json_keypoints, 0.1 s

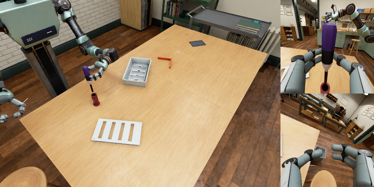R 701 -400 364, 92 -14 -36, 6 -87 49, 20, tips 0 -19 129, 12 18 131, -12 18 131. L 593 17 249, 15 -98 -9, -99 -15 0, 24, tips 0 22 145, 12 -20 146, -12 -20 146. Base. Camera 1317 -348 877, -45 52 -72, 76 65 -1
{"right": {"points": [590.4, -383.5, 406.7, 700.0, -383.2, 353.9, 702.3, -417.6, 373.2], "thumb": [0.0, -19.1, 129.0], "index": [11.5, 17.6, 130.8], "middle": [-11.5, 17.5, 130.8]}, "left": {"points": [575.1, 134.6, 260.4, 571.4, 13.2, 249.2, 615.1, 19.9, 249.0], "thumb": [0.0, 21.7, 145.3], "index": [11.5, -19.5, 146.4], "middle": [-11.5, -19.8, 145.9]}, "base": [0.0, 0.0, 0.000]}

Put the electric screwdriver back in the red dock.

{"right": {"points": [590.2, -383.5, 406.9, 699.8, -383.1, 354.1, 702.0, -417.5, 373.4], "thumb": [0.0, -18.4, 129.0], "index": [11.5, 17.2, 130.7], "middle": [-11.5, 17.2, 130.8]}, "left": {"points": [575.6, 134.8, 257.3, 579.1, 14.5, 246.1, 608.4, 19.0, 246.0], "thumb": [0.0, -1.4, 135.8], "index": [11.5, -1.8, 139.8], "middle": [-11.5, -1.9, 138.9]}}
